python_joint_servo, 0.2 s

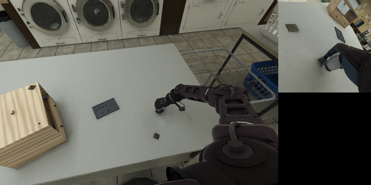R joints 43 56 -83 60 135 -43 -100, 430 -321 14, 0 0 -100, 39 92 0, 0, tips 13 33 103, 14 46 104, 5 38 53, -8 36 47, -18 35 43. Torso joints 757. Base. Head -26 51. Camera 119 -36 712, 56 -27 -78, -44 -90 0
arm.servo_j([0.756, 0.977, -1.457, 1.044, 2.357, -0.745, -1.740])
arm.gripper.move(0.000)
arm.move_thumb(0.013, 0.033, 0.103)
arm.move_index(0.014, 0.046, 0.104)
arm.move_middle(0.005, 0.038, 0.053)
arm.move_ring(-0.008, 0.036, 0.047)
arm.move_little(-0.018, 0.035, 0.043)
torso.move(0.757)
base.move(0.000, 0.000, 0.000)
head.move(-0.450, 0.897)

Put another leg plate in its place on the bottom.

arm.servo_j([0.783, 0.987, -1.489, 1.077, 2.313, -0.722, -1.683])
arm.move_thumb(0.014, 0.038, 0.102)
arm.move_index(0.015, 0.041, 0.102)
arm.move_little(-0.018, 0.035, 0.044)
head.move(-0.448, 0.897)
